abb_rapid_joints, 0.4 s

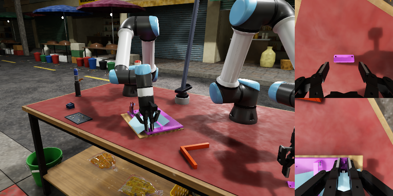R joints 33 33 98 145 83 -25, 537 90 48, 13 23 -97, 86 -51 -1, 16. L joints -44 18 119 142 89 -18, 529 682 47, 7 4 -100, 45 -89 0, 72. Camera 1262 600 482, -77 -55 -31, -58 81 0
T_ROB_R: MoveAbsJ [33.4,33.4,98.3,145.1,82.9,-25.0], vmax, fine, tool0;
T_ROB_R: g_MoveTo 16.5;
T_ROB_L: MoveAbsJ [-44.4,18.4,118.9,141.9,88.7,-17.6], vmax, fine, tool0;
T_ROB_L: g_MoveTo 72.5;

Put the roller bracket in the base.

T_ROB_L: MoveAbsJ [-44.2,20.8,119.5,144.9,88.7,-17.5], vmax, fine, tool0;
